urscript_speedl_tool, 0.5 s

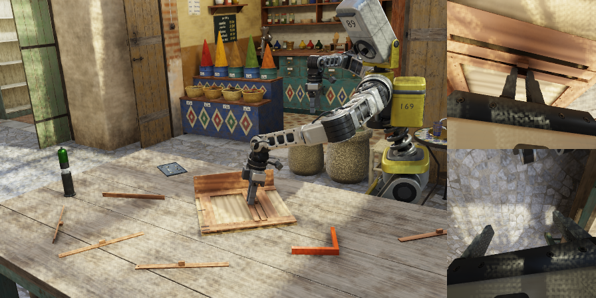R 399 456 1974, 0 100 -1, -38 -1 -92, 110. L 56 640 1400, -22 98 -2, 13 1 -99, 17. Base. Camera 677, -2 30 95, 100 6 0

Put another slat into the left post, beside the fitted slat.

speedl(in_tool([0.000, 0.000, 0.000, 0.00, 0.00, 0.00]), a=5) # right
rq_move(0) # right
speedl(in_tool([-0.001, -0.004, -0.016, 0.00, 0.00, 0.00]), a=5) # left
rq_move(233) # left
set_base([0.000, 0.000, 0.000])
